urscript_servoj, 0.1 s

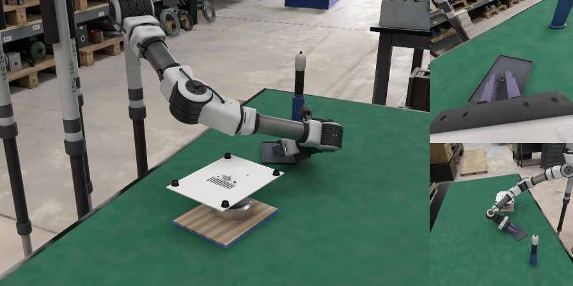R joints 37 63 -97 69 -56 101 -114, 642 119 22, -76 46 -47, 52 86 0, 20. Torso joints 678. Base. Camera 1153 -1236 670, -43 81 -40, 88 47 -1
servoj([0.6427, 1.1081, -1.6943, 1.2057, -0.9841, 1.7664, -1.9917])
rq_move(209)
set_torso([0.678])
set_base([0.000, 0.000, 0.0000])

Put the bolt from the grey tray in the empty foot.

servoj([0.6368, 1.1035, -1.6964, 1.1900, -0.9895, 1.7663, -2.0028])
rq_move(223)
